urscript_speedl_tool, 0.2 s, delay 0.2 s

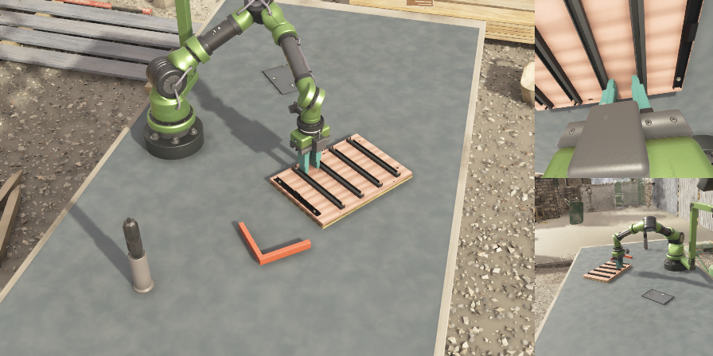R 92 1172 1376, 0 100 0, -80 0 -61, 28. Camera 1203, -1 66 75, 100 2 0

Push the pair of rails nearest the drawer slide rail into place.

speedl(in_tool([0.000, -0.002, 0.000, 0.00, 0.00, 0.00]), a=5)
rq_move(163)
